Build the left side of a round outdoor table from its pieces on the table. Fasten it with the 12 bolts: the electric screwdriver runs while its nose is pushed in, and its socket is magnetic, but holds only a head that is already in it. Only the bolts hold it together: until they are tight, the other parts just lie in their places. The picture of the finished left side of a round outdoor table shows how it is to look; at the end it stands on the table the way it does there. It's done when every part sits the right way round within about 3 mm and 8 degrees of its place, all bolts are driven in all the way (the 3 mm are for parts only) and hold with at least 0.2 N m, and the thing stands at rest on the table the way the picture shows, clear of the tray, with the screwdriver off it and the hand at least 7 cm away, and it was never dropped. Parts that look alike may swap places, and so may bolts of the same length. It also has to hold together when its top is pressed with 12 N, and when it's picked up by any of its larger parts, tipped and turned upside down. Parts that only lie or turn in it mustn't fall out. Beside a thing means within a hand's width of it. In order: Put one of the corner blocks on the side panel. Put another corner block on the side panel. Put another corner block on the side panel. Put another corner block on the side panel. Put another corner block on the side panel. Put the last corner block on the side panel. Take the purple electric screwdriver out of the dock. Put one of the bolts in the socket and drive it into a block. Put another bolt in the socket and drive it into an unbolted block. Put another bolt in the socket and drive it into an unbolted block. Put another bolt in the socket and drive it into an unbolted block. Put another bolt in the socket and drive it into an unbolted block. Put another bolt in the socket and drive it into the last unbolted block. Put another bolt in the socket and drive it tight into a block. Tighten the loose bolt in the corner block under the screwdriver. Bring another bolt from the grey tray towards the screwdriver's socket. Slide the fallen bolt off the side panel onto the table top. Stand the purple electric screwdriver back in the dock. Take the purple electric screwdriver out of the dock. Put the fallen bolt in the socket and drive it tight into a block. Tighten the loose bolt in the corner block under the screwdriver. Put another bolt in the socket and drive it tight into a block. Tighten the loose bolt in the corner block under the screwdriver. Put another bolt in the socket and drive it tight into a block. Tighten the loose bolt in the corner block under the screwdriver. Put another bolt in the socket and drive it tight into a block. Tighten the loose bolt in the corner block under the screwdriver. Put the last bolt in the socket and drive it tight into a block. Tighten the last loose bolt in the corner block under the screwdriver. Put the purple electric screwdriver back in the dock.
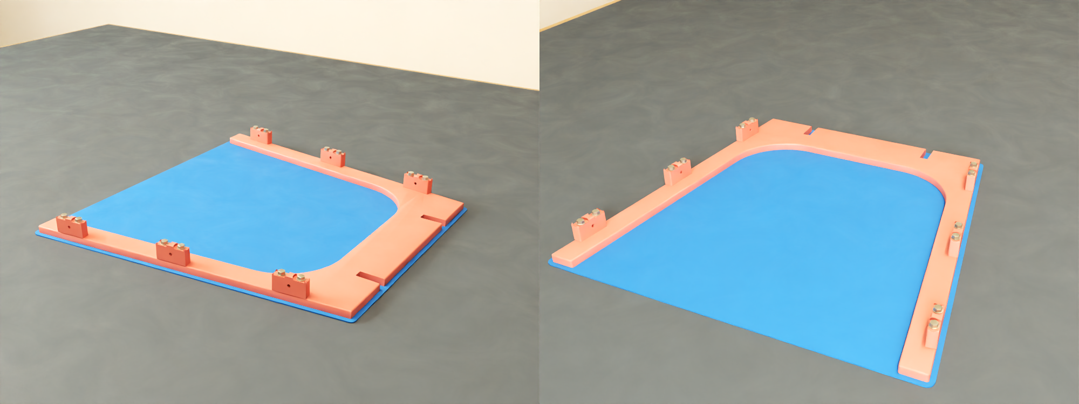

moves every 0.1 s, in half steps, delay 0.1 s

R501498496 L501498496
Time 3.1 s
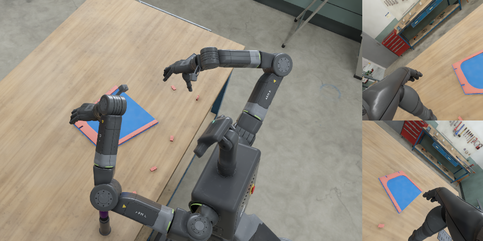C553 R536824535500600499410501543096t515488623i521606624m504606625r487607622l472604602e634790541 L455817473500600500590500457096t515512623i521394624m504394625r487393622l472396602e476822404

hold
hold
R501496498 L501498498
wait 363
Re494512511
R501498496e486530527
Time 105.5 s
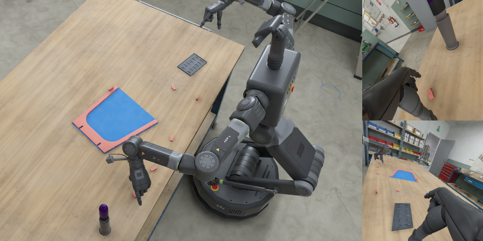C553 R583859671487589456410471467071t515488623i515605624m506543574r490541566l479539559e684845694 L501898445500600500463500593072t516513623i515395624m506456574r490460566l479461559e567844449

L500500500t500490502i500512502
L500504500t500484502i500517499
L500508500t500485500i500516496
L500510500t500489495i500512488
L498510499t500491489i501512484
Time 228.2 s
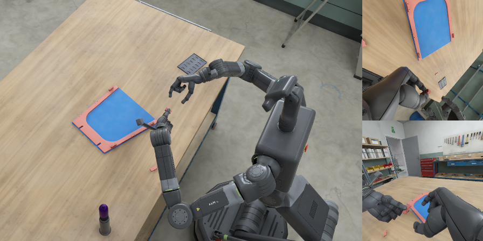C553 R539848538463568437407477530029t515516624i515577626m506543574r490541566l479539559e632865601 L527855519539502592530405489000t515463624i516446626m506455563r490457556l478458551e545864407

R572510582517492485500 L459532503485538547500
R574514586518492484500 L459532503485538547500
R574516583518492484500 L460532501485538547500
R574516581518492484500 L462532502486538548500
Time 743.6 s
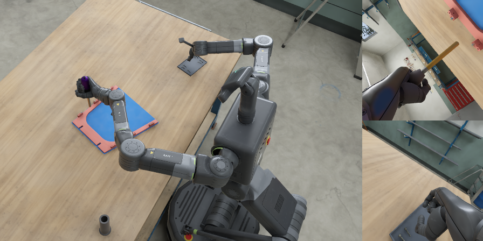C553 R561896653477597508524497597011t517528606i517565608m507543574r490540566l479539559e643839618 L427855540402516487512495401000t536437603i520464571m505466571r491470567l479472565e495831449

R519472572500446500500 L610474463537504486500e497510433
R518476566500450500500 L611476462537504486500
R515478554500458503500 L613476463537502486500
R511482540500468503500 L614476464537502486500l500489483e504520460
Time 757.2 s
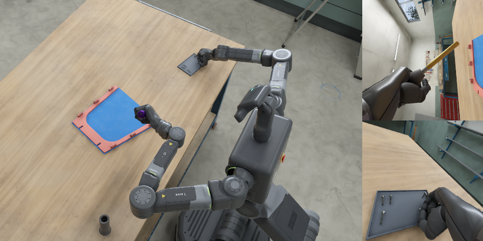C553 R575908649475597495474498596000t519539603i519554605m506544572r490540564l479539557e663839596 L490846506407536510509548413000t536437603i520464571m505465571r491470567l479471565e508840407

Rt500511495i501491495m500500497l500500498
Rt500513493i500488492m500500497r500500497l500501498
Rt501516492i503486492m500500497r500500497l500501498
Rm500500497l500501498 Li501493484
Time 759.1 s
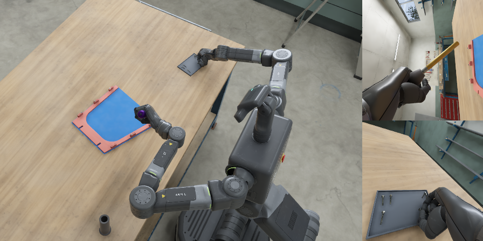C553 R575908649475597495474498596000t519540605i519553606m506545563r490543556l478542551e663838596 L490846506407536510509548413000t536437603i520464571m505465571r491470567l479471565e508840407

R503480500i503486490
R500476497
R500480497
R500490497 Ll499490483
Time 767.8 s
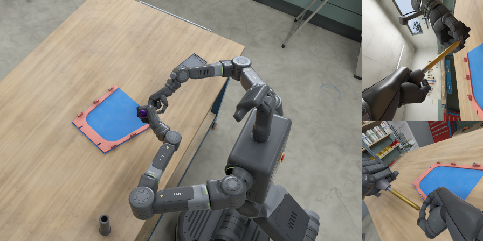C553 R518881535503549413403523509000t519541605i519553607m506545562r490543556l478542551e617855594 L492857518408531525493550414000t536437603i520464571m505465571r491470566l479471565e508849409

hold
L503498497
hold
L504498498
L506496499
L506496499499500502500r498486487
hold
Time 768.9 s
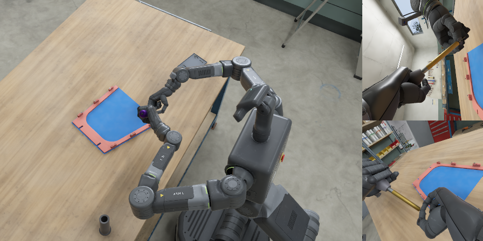C553 R518881535503549413403523509000t519541605i519553607m506545562r490543556l478542551e617855594 L493857518408530525493550413000t536437603i520464571m505465571r491470566l479472565e508849410

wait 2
L501498496
Ll500489484
hold
L501496498
hold
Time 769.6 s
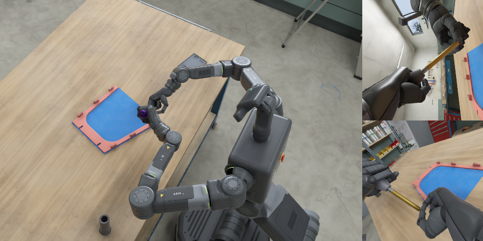C553 R518881535503549413403523509000t519541605i519553607m506545562r490543556l478542551e617855594 L493857518408530525493550413000t536437603i520464571m505465571r491470566l479471565e508848410

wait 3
Li501493484
hold
hold
Rt501514491i503487491
Rt500507496i501494496
Rt500499500i501500500
Ri500501500
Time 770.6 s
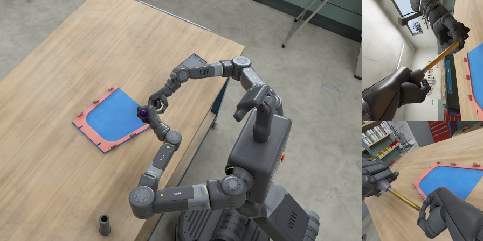C553 R518881535503549413403523509000t519541605i519553607m506545562r490543556l478542551e617855594 L493857518408530525493549413000t536437603i520464571m505465571r491470566l479471565e508848410

Rt500498500i500502500
Rt500497500i499503500
Rt500495500i499504500
Rt499495500i499505500m500499505r500498503l501498503
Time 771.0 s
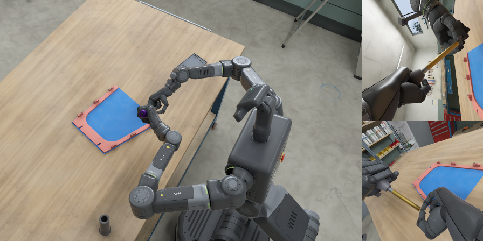C553 R518881535503549413403523509000t519538605i519555607m506545562r490543556l478542551e617855594 L493857518408530525493549413000t536437603i520464571m505465571r491470566l479471565e508848410

Rt499496501m500499506r500499503l500499503
Ri500503501m500500506r500498506l500499504
Rm500501504l500499502
Rm500501504l501497504
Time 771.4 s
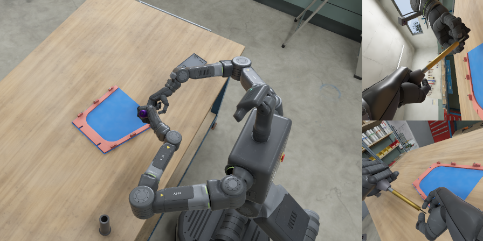C553 R518881535503549413403523509003t518534606i518560608m506544568r490541561l478541555e617855594 L493857518408530525493549413000t536437603i520464571m505465571r491470566l479471565e508848410

Rm500500502r500500502l501498503 Ll499490484
Rm500499504r500500502l501499504
Rr500500502l500500502
Rr500500502
hold
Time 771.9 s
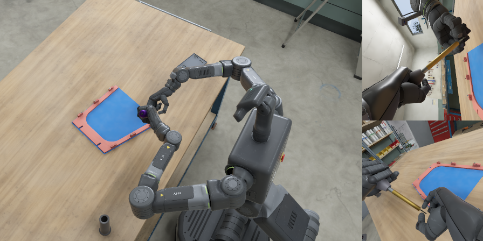C553 R518881535503549413403523509004t518533606i519560608m506544574r490541564l479538559e617855594 L493857518408530525493549413000t536437603i520464571m505465571r491470566l479471565e508848410

Rr500500501
Rl500501500
hold
hold
hold
hold
Li502493484
hold
Ll500489483
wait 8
Lr498486488
hold
Li501493484
hold
Lm501490484r498487487
hold
hold
hold
Lm500490484
hold
hold
hold
hold
Ll499490484
hold
hold
Lr499487487
R504500508 L499490492
R508502519t500501500i500498500 L494482485
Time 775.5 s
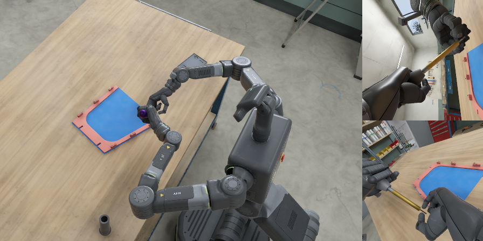C553 R518881535504549413403523509004t518533606i519560608m506544574r490541566l478539559e617855594 L493857518408530525493549413000t536437603i520464571m506465571r491470567l479471565e508848410

R518502538504500501500t500502499i500498499 L483472476496498499500
R530502552510498503500t500506497i501494497m500500498r500500498l501500498 L472468472487496503500
R546502571515496504500t501511495i502490495m500500497r500500497 L453474469475492508500e498450477
R558502581517496504500i502491495m500500497l501500497 L434488470461488512500
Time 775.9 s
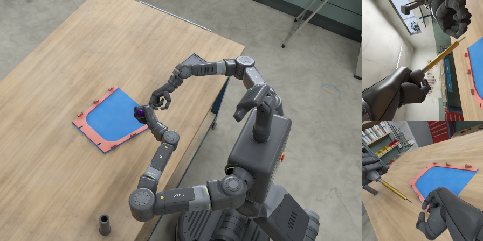C553 R522882543503553415403521509000t518537605i519557606m506544573r490541565l479539558e621854595 L488852513407530521494545411000t536437603i520464571m506465571r491470567l479471565e508845406

R564500586521496506500i500495498m500500497r500500497 L426498473453484516500i502493484
R567502583521494506500t499495502i498505503m500500503r500500502l500500502 L427504476452484515500
R567502586522494505500t499495503r500499503l500500502e563474508 L426506481452484515500m500490484e497454516
R569504587522494505500i499505503m500500502 L423508481453486516500
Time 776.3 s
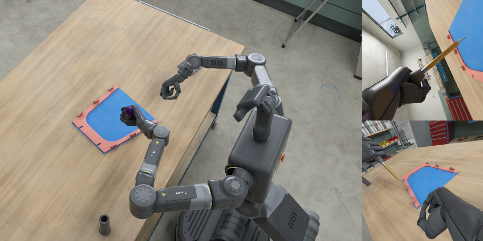C553 R534884561504564423402516509000t518540604i519554606m506543572r490540563l479539557e634851598 L473852508403523503500514401000t536437603i520464571m506465571r491470567l479471565e508835405

R567502586522494505500m500500501r500500502l500500502 L430510482456486516500
R568504581522494505500 L441516483461488512500
R566502580522496505500l500500501 L459520487474492507500l500489483
R566502580522496505500 L478526489487496503500r498487486
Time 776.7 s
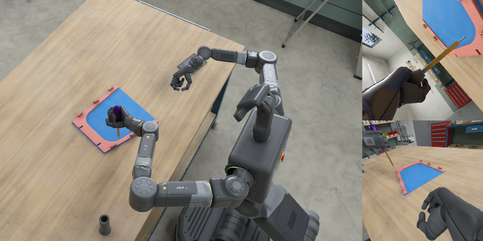C553 R546885576503573432401511507000t518536606i518558608m506543574r490540566l479539560e647846599 L461855505401512490508488401000t536437603i520464571m506465571r491470566l479471565e507829409

R565502582521496506500 L492522494e499506507
R565502584521494506500 L500516497500500500500
R563502587522494505500 L501506498i501493484
R560504588522494505500
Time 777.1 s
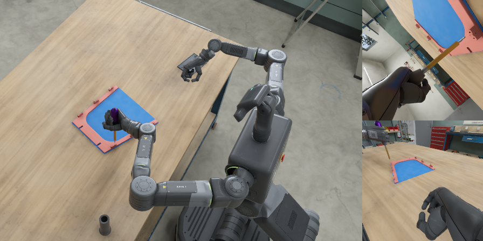C553 R560886596501583445400505505000t518536606i518558608m506543574r490540566l479539560e657842597 L458859504401509488510483402000t536437603i520464571m506465571r491470566l479471565e507830410

R563504585522496505500
R568504584522496505500 L500498497
R573504585522496505500
R571504587522496505500
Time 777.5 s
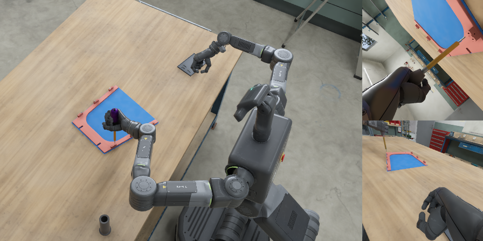C553 R573888614500591458400501503000t518536606i518558608m506543574r490540566l479539560e663839596 L458860504401509488510483402000t536437603i520464571m505465571r491470566l479471565e507830410

R562502576521496506500
R553500564519496505500 Ll499489484
R542498550513496503500 Lr498486487
R532498537510498500500
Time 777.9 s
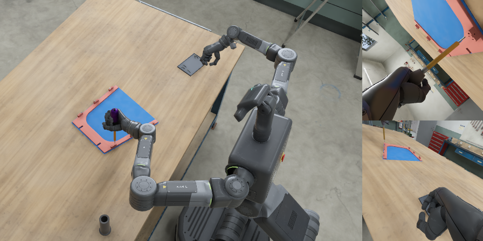C553 R584889628497595469400497500000t518536606i518558608m506543574r490540566l479539560e667836595 L458860504401509488510483402000t536437603i520464571m505465571r491470566l479471565e507830410

R519498524507498501500
R513498516
R508496506
R504496501502500501500
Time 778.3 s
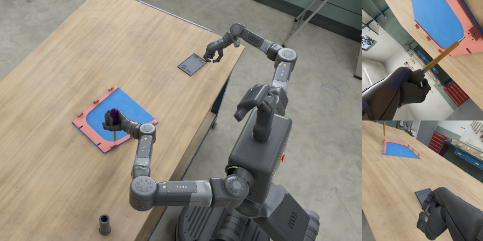C553 R588890635497596474400496499000t518536606i518558608m506543574r490540566l479539560e667836595 L458860504401509488510483402000t536437603i520464571m505465571r491470566l479471565e507830410

hold
R501496498 Lr499486487
hold
hold
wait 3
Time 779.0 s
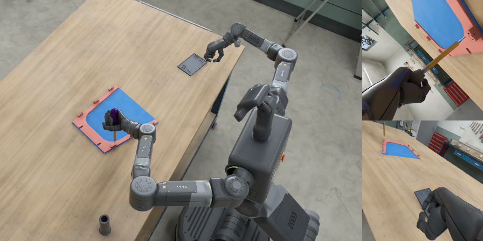C553 R589889635496597474400496499000t518536606i518558608m506543574r490540566l479539560e667836595 L458860504401509488510483402000t536437603i520464571m505465571r491470566l479471565e507830410

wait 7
Lr498487487
hold
Li502493484
hold
Ll500489483
hold
hold
hold
hold
hold
hold
Ll499490483
hold
hold
hold
hold
hold
L502498494501500498500
hold
L502502494
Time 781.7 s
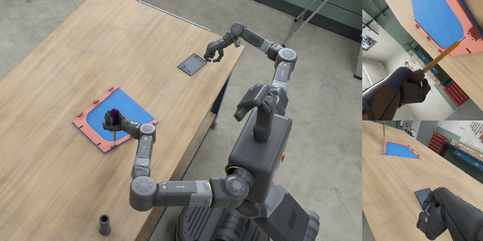C553 R589889635496597474400496499000t518536606i518558608m506543574r490540566l479539560e667836595 L458860503401509488510483402000t536437603i520464571m505465571r491470566l479472565e507830410

L501504496
L501506496501500498500i501493484
L501504498
L501504498
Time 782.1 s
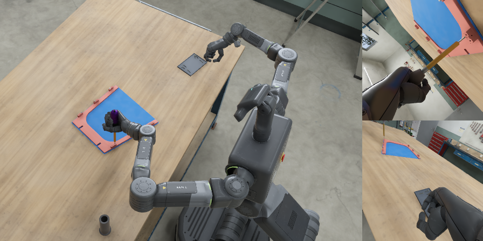C553 R589889635496597474400496499000t518536606i518558608m506543574r490540566l479539560e667836595 L458862503401510488510483402000t536437603i520464571m505465571r491470566l479472565e507831409

L501504498
L500504497
L501504498
L503504497l500489484
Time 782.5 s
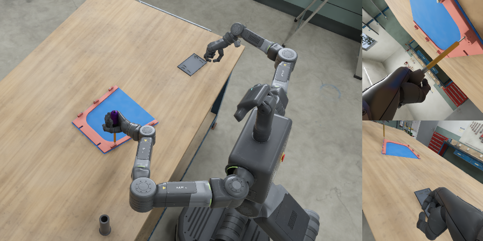C553 R589889635496597474400496499000t518536606i518558608m506543574r490540566l479539560e667836595 L458863503401510488510483402000t536437603i520464571m505465571r491470566l479472565e507832410

L503506497
L500496497
hold
hold
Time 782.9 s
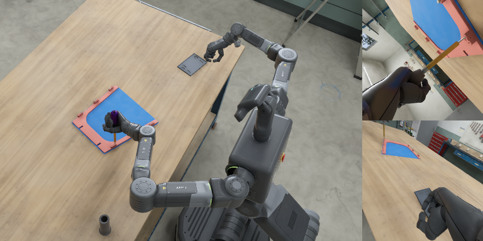C553 R589889635496597474400496499000t518536606i518558608m506543574r490540566l479539560e667836595 L458863503401510488510483402000t536437603i520464571m505465571r491470566l479471565e507832410

hold
hold
L503496497
hold
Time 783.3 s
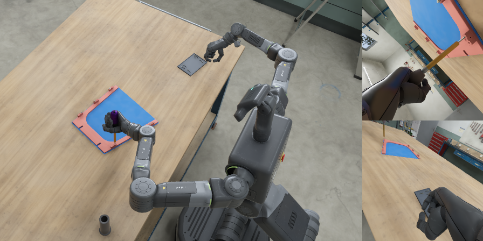C553 R589889635496597474400496499000t518536606i518558608m506543574r490540566l479539560e667836595 L458863503401510488510483402000t536437603i520464571m505465571r491470566l479471565e507832410

hold
L501498498
L503500497
L503502497
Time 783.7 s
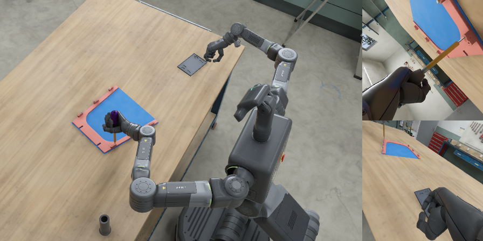C553 R589889635496597474400496499000t518536606i518558608m506543574r490540566l479539560e667836595 L458863503401510488510483402000t536437603i520464571m505465571r491470566l479471565e507832410

L500502497
L500502497
L501504498
L501504498
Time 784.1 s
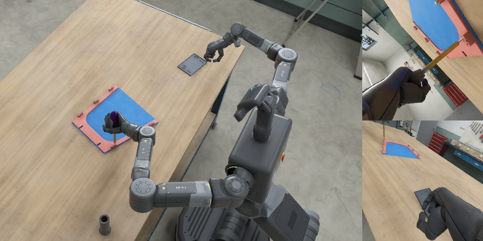C553 R589889635496597474400496499000t518536606i518558608m506543574r490540566l479539560e667836595 L458864503401510488510483402000t536437603i520464571m505465571r491470566l479471565e507833410

L503504497
L501504496
L501504496
L500504497
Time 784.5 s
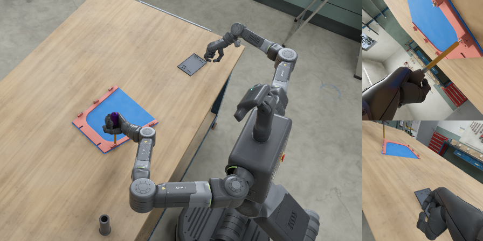C553 R589889635496597474400496499000t518536606i518558608m506543574r490540566l479539560e667836595 L458866503401510488510483402000t536437603i520464571m505465571r491470566l479471565e507834410

L500502497
hold
L501502496l499490484
hold
